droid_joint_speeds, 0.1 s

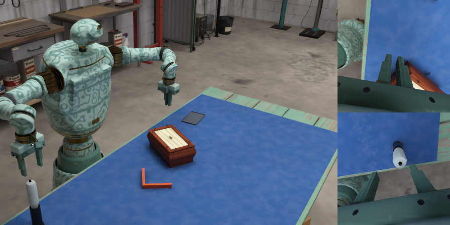R joints 119 75 -94 60 136 -132 31, 458 -634 268, 0 1 -100, 4 -100 -1, 62. L joints 95 60 -82 118 128 -115 6, 447 272 174, 0 0 -100, 100 0 0, 11. Torso joints 258. Base. Camera 1492 -1323 1087, -49 75 -45, 83 56 2

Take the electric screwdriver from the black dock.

[-0.10, -0.01, 0.00, -0.13, -0.08, 0.14, -0.08, 0.44, 0.00, 0.00, 0.00, -0.01, 0.00, 0.00, 0.00, 0.90, 0.000, 0.000, 0.000, 0.00]
